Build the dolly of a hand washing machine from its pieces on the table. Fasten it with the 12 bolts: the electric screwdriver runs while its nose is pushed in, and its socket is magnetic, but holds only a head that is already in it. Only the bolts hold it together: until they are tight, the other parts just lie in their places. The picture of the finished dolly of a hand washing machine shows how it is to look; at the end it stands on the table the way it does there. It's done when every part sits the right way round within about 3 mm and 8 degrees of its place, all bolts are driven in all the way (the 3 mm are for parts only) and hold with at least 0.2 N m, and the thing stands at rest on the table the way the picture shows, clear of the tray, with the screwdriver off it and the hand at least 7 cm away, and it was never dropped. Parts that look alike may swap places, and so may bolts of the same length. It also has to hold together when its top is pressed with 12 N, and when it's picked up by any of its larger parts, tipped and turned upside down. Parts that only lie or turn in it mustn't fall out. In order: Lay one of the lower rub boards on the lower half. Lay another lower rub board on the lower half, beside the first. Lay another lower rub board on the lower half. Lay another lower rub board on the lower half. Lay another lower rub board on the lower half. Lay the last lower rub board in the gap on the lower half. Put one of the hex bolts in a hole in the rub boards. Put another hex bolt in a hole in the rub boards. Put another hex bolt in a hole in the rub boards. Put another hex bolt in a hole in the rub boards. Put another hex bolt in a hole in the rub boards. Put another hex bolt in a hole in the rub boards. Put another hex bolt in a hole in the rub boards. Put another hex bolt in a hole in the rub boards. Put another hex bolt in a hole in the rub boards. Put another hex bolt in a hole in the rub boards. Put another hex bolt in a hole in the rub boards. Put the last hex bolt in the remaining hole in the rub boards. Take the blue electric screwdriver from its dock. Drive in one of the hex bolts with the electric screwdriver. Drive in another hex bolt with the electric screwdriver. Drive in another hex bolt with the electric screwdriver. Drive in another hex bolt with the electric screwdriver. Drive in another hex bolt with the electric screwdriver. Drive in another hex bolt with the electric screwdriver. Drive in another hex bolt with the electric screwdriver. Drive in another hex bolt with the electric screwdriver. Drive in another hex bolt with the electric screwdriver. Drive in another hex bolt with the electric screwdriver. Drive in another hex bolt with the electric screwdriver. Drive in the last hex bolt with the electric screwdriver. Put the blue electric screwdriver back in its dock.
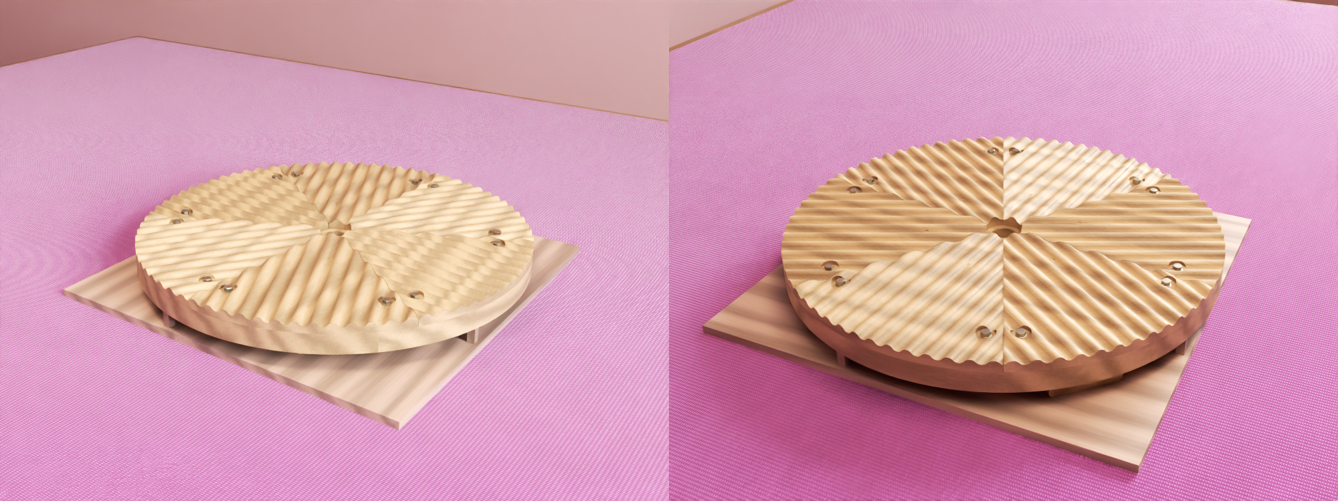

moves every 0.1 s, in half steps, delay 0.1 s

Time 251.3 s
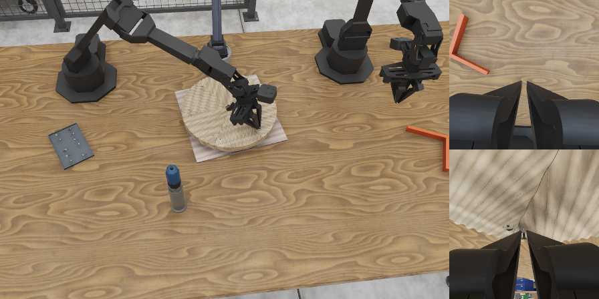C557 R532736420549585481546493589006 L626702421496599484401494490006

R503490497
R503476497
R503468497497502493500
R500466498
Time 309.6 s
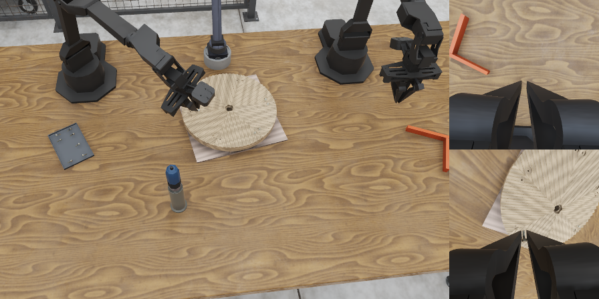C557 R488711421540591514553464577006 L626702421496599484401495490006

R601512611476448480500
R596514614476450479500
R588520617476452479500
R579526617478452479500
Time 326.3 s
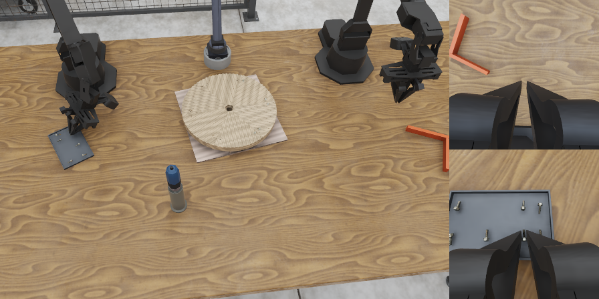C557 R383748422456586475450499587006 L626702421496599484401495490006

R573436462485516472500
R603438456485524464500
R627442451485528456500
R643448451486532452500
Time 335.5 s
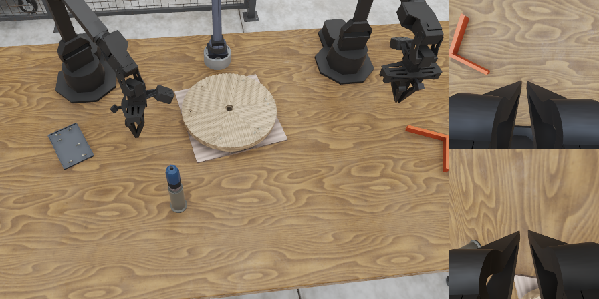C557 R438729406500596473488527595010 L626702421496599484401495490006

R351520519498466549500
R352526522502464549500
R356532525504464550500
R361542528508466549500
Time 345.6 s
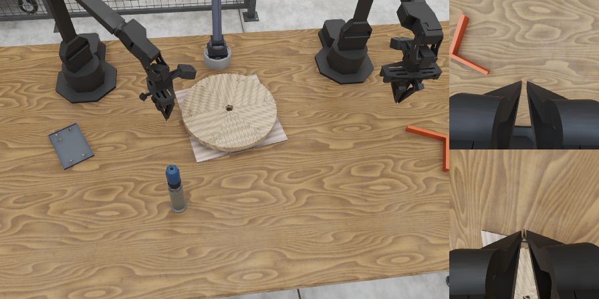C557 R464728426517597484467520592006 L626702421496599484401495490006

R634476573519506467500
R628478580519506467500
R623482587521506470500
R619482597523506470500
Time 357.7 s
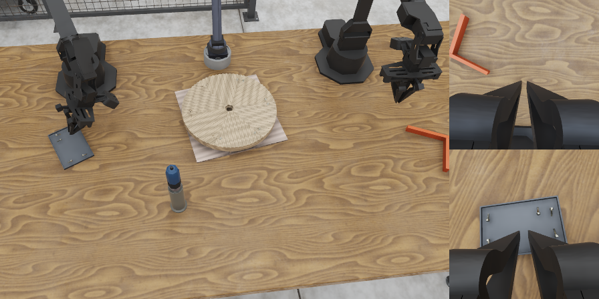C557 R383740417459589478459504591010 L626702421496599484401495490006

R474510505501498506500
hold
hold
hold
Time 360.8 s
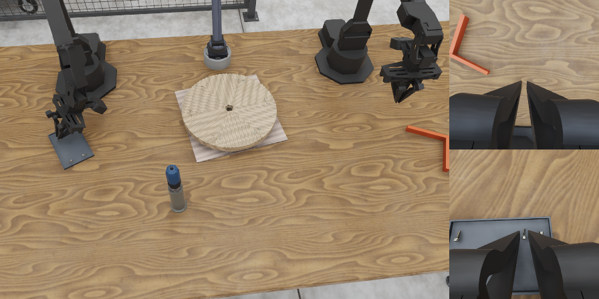C557 R375746417455586476453500588010 L626702421496599484401495490006

R497512497
R498508500
hold
hold
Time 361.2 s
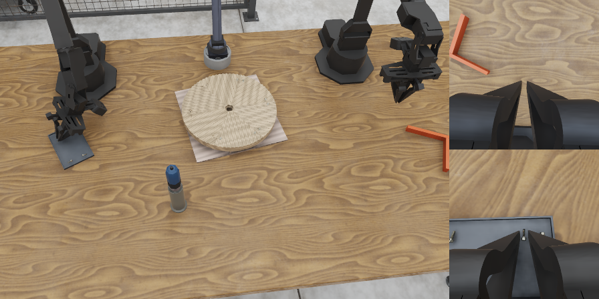C557 R374748417455586476453500588010 L626702421496599484401495490006

hold
R500498498
hold
R500498498500500500490
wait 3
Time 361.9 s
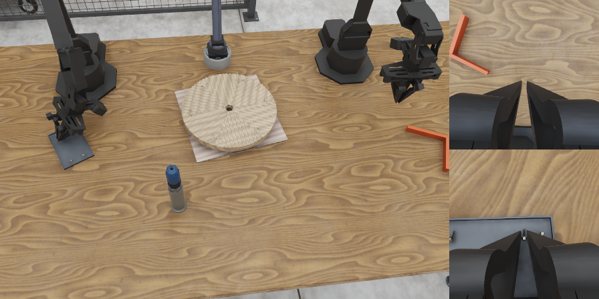C557 R374748417455586476452500588006 L626702421496599484401495490006

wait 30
R502486492496500499500
R507472485495502497500
R524454474490506492500
R545438461483510484500
R574432448477518473500
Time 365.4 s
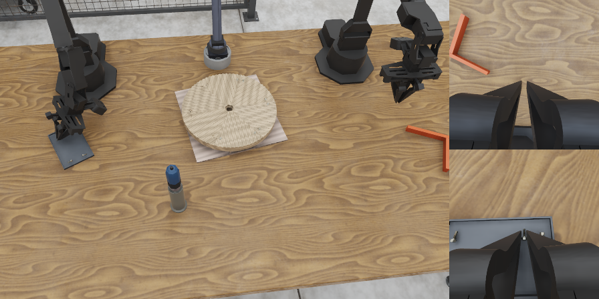C557 R376745415457587476454502589006 L626702421496599484401495490006

R601432440473524464500
R622440436472530457500
R636448439475532456500
R645456445479532455500
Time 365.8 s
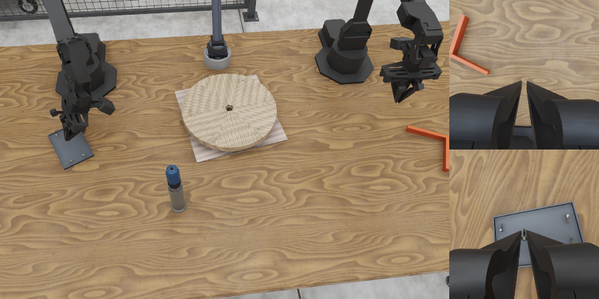C557 R388738409467590471466518592006 L626702421496599484401495490006

R649466452481530453500
R652468459484530452500
R653470463486530452500
R656470470490530451500
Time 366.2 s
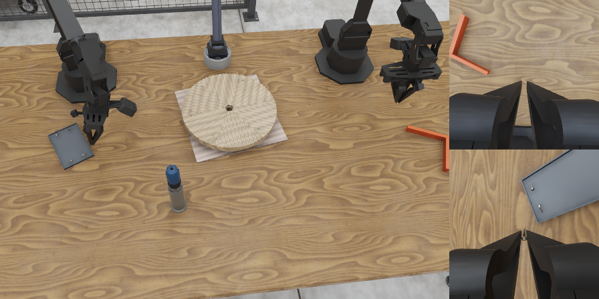C557 R413732401486593465493534594006 L626702421496599484401495490006

R658470478492528451500
R660470489496528450500
R660472497498528451500
R660474505500528451500
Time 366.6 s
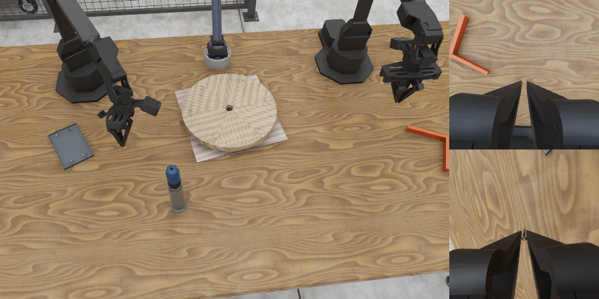C557 R434730399502593463515536592006 L626702421496599484401495490006

R660476509504528452500
R658478515506526454500
R657480521508526455500
R655484529512524455500
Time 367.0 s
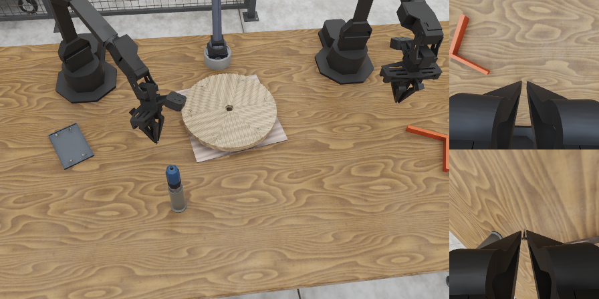C557 R461728401521591465541524588006 L626702421496599484401495490006

R654488535514524454500
R645492537515522456500
R635496539515522458500
R609498533513516466500
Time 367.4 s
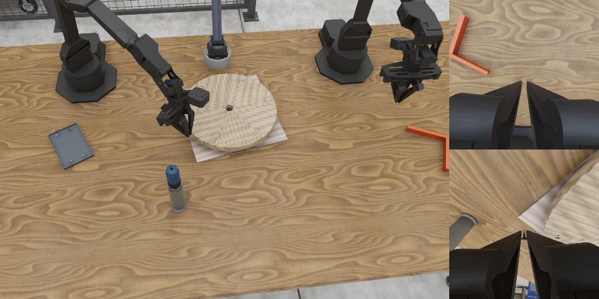C557 R484728407536588469557506582006 L626702421496599484401495490006

R583498524510512473500
R553494511
hold
hold
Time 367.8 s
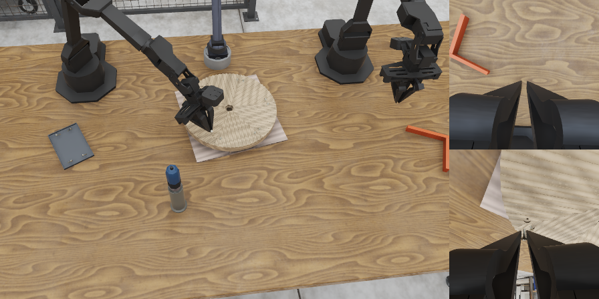C557 R495731412544585472562494578006 L626702421496599484401495490006

hold
hold
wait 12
R507490495
R505500497498500498500
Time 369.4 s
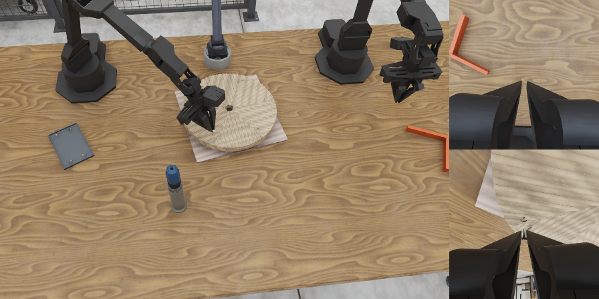C557 R496731412545585472562493578006 L626702421496599484401495490006

R502510498
R500520500
R502520498498502498500
R505514497
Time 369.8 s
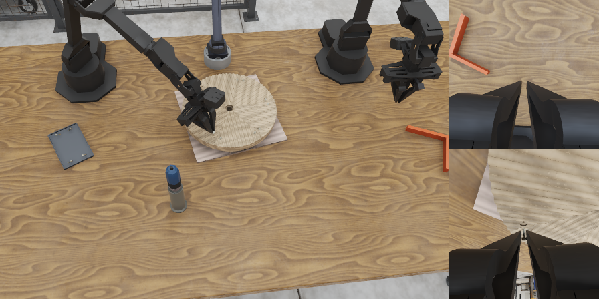C557 R495734412544585472562493578006 L626702421496599484401495490006

R505508497
R503504497
R502502498
R502500498
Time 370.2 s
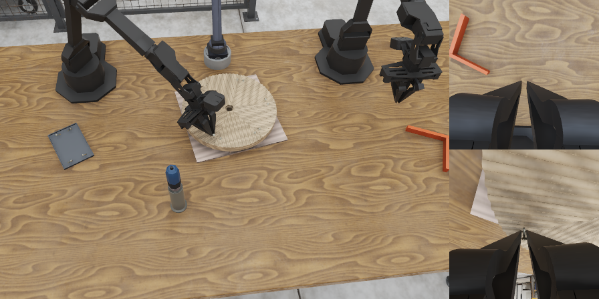C557 R496736412545585471563493577006 L626702421496599484401495490006

R505496497
R507490495
R508490493
hold
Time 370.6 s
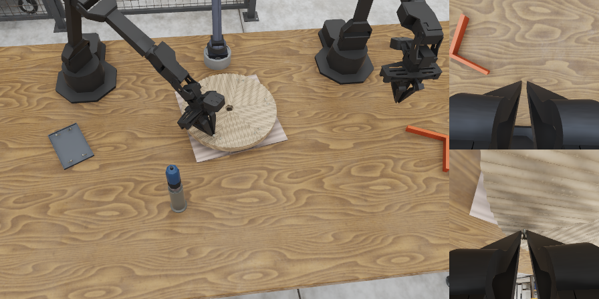C557 R496736412545585471563493577006 L626702421496599484401495490006

R509490494498498500500
hold
R505494495
R503498497500500500500
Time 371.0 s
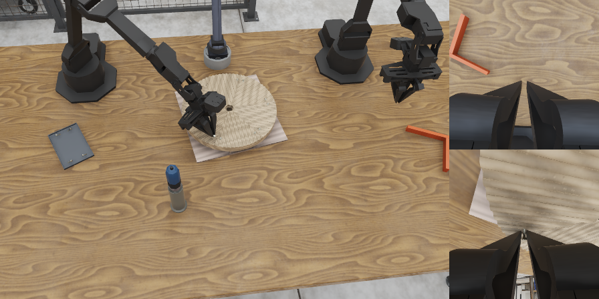C557 R496736412544585471563494578006 L626702421496599484401495490006

R500500498
R498500498
R498500500
R500500500
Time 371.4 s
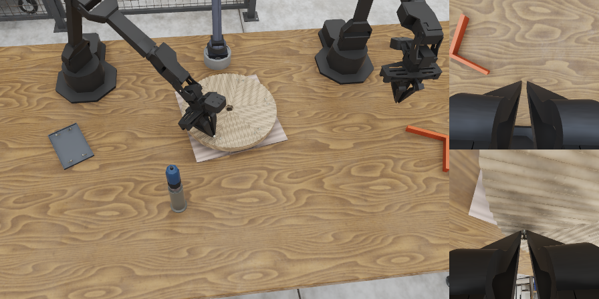C557 R496737412544585471563494578006 L626702421496599484401495490006

hold
hold
hold
hold
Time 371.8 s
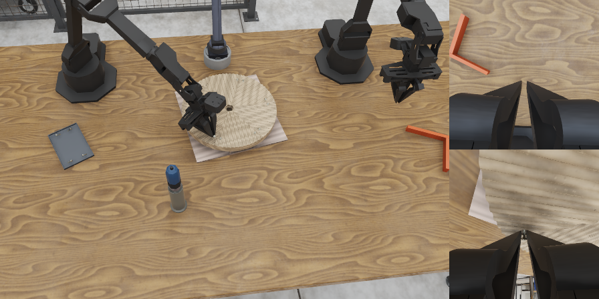C557 R496737412544585471563494578006 L626702421496599484401495490006

hold
hold
hold
hold
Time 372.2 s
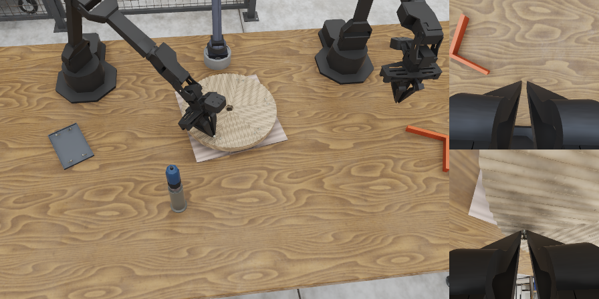C557 R496737412544585471563494578006 L626702421496599484401495490006

hold
hold
hold
hold
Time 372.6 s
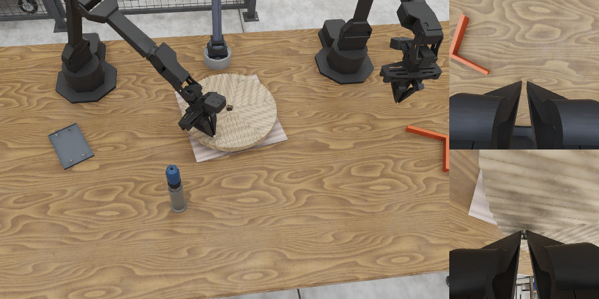C557 R496737412544585471563494578006 L626702421496599484401495490006

hold
hold
R500500500500502500515
R500500500500502500504
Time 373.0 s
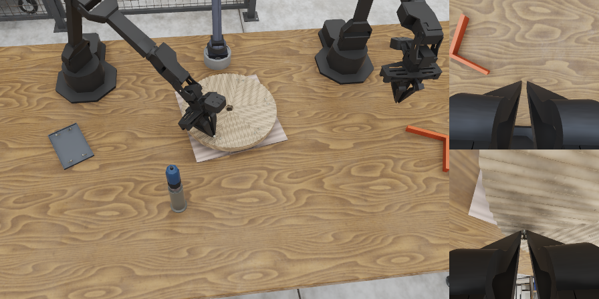C557 R496737412544585471563494578007 L626702421496599484401495490006

R500498500
hold
hold
hold
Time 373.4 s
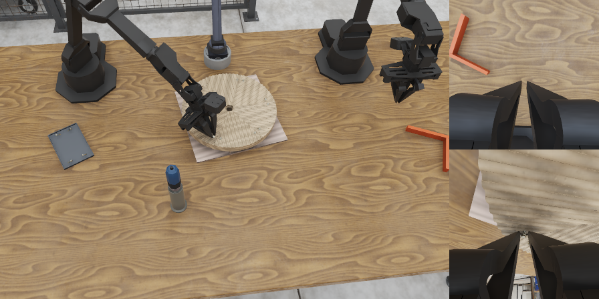C557 R496737412544585471563494577010 L626702421496599484401495490006

R500492500498498498500
R502476500
R500458500497498495500
R499436496497502493500
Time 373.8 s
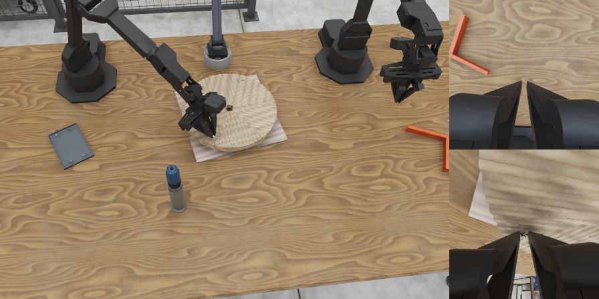C557 R496737412544585472563494577010 L626702421496599484401495490006

R491418486498508489490
R470408469504520491500
R443414451510534492500
R411432438517548495500
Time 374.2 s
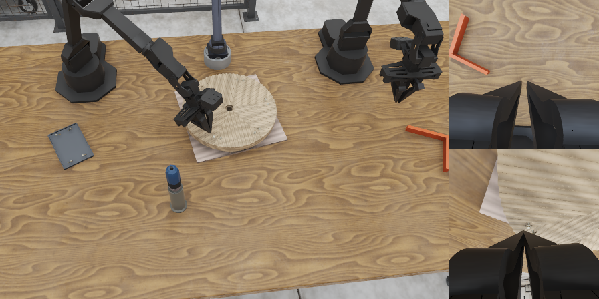C557 R491731410541586471569491572000 L626702421496599484401495490006

R391448436521558496500
R376460439525564499500
R370468446525566499500
R367472451525568499500
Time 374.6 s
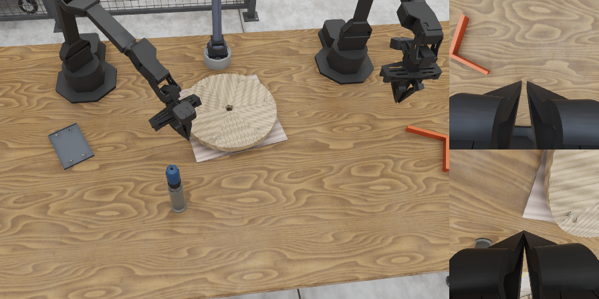C557 R472727400530591472589484543000 L626702421496599484401495490006

R364476457525570497500
R360480464525572497500
R359484470525574497500
R359488478523576499500
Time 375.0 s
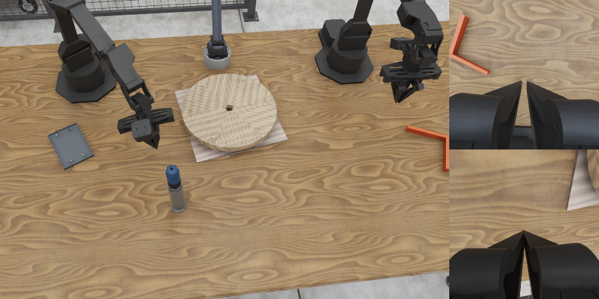C557 R450728393519596477598481501000 L626702421496599484401495490006

R360494487523576499500
R362500497523578497500
R362506505525580497500
R362512516525582497500
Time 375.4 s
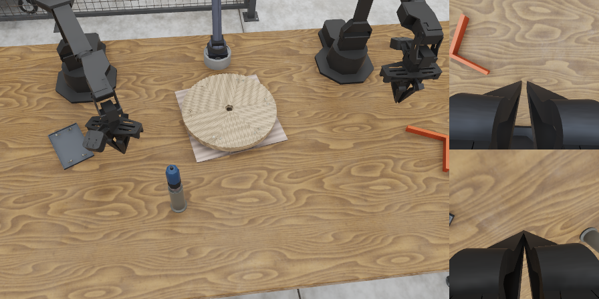C557 R430730392511598485591484462000 L626702421496599484401495490006

R364520522525580499500
R374534526523578499500
R392542526522570501500
R419540524516556499500
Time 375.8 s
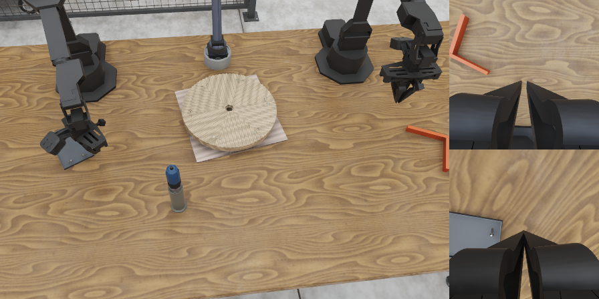C557 R406737396506600497560494420000 L626702421496599484401495490006

R447534517512536501500
R473522511506520499500
hold
hold
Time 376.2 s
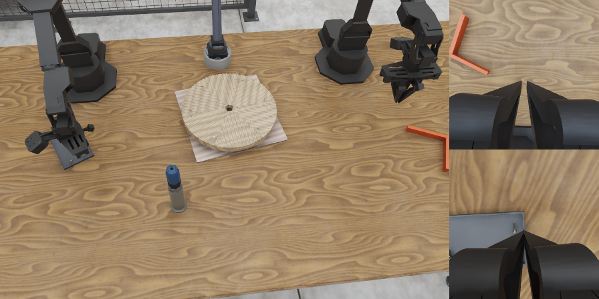C557 R400741398505600503547500412000 L626702421496599484401495490006

hold
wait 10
R499502496498500500500
R499510494
R498518491
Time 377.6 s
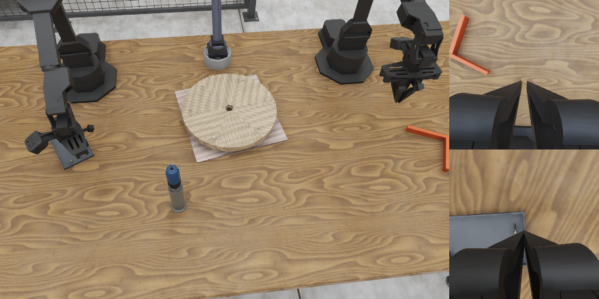C557 R400742398506600502547500412000 L626702421496599484401495490006

R497520493
R497518493
R497514495
R499510496
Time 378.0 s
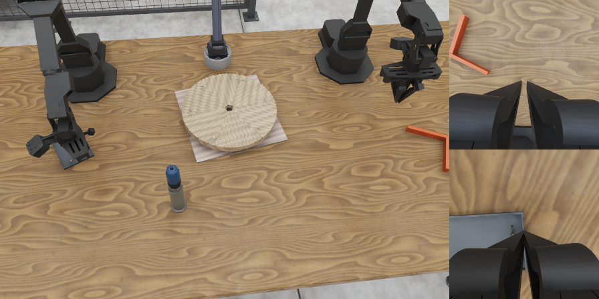C557 R399745398505600502547500412000 L626702421496599484401495490006

R498502498
R497492495496500499500
R497486497494500499500
R494486501
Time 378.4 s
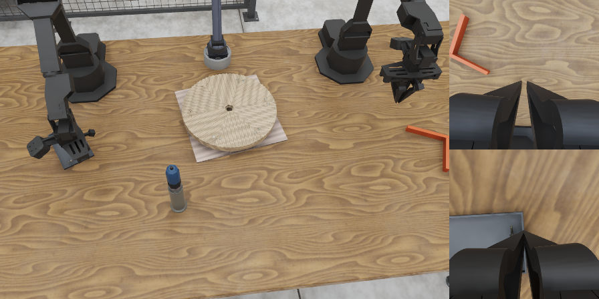C557 R399746398505600503547500412000 L626702421496599484401495490006

R493484503
R493484505
R493484505
R493486505
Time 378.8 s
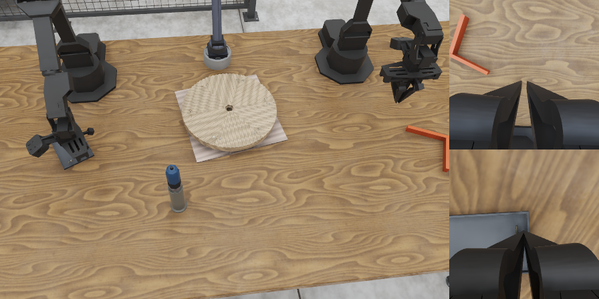C557 R398746399505600503547500412000 L626702421496599484401495490006

R493486505
R495486503
R496482499
R499476494
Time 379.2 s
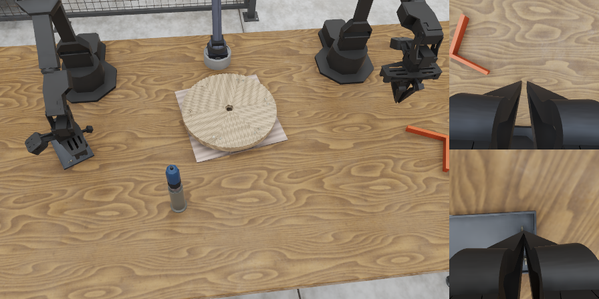C557 R397746401505600502547500412000 L626702421496599484401495490006

R502466490492500500500
R504456489
R505450485
R505450485494500499500
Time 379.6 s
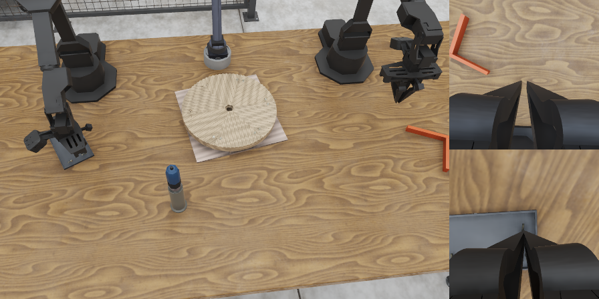C557 R397744401505600502547499412000 L626702421496599484401495490006

R503456486
hold
hold
hold
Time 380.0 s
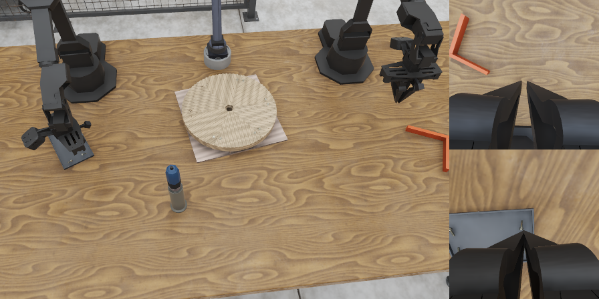C557 R397740401505600503547500412000 L626702421496599484401495490006

hold
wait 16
R501482488497502495514
R496486491506504489510
R491488492517506479500
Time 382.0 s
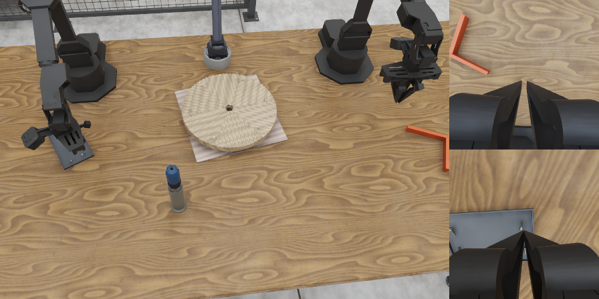C557 R398740401506600503547500412009 L626702421496599484401495490006

R485490493528510463500
R484490488532512447500
R485490483528514436500
R487492477519514439500
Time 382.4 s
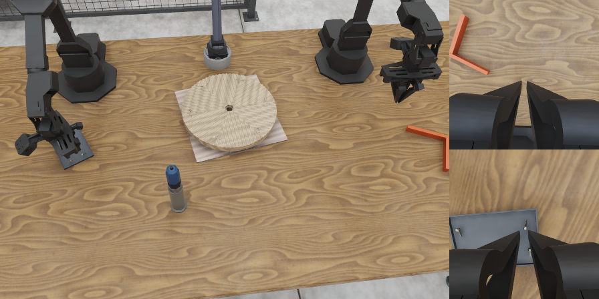C557 R395739401526595518544505410010 L626702421496599484401495490006

R491496476509512447500
R494496478504510464500
R499494484500506480500
hold
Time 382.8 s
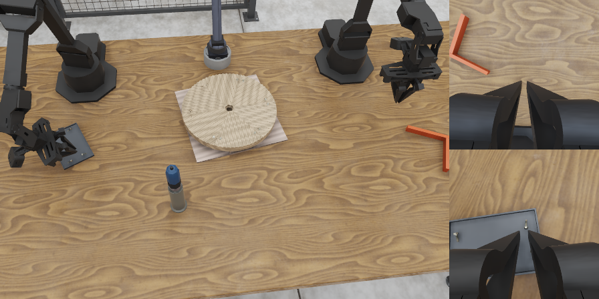C557 R393740398551583522539500408010 L626702421496599484401495490006

hold
hold
R500492492
hold
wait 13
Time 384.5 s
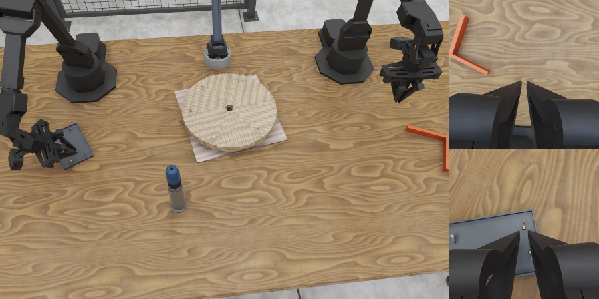C557 R394740398553582522539500408010 L626702421496599484401495490006

hold
R501496494498502498500
R506502499498506498500
R512506502498510498500
R519506506498512498500
R523506507497512497500
R521510507498508498500
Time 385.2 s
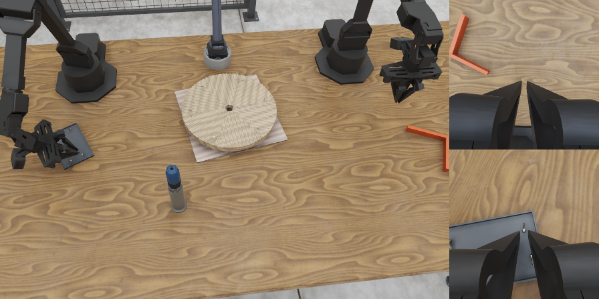C557 R395742399555581521535500406010 L626702421496599484401495490006

R515512505498506500500
R508512500
R504510499
R503508497
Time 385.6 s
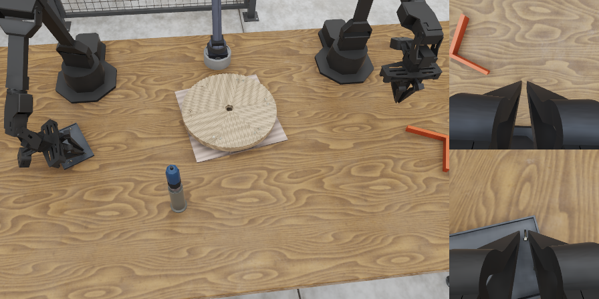C557 R397744400556580519532500405010 L626702421496599484401495490006

R502506498
R502502498
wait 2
R503500497
hold
R503500497500500500490
hold
